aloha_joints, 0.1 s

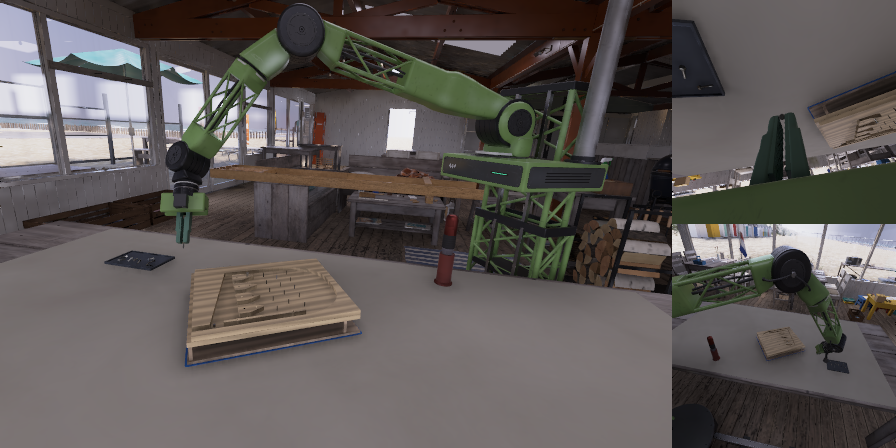R joints 9 70 74 46 46 58, 1036 -33 74, 8 51 -86, -98 21 4, 6. Torso joints 816. Base. Camera 946 877 379, -34 -90 -26, -94 33 5
[0.162, 1.222, 1.298, 0.798, 0.807, 1.016, 0.06, 0.816, 0.000, 0.000, 0.000]

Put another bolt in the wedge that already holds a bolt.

[0.098, 1.171, 1.385, 0.647, 0.667, 1.224, 0.00, 0.816, 0.000, 0.000, 0.000]
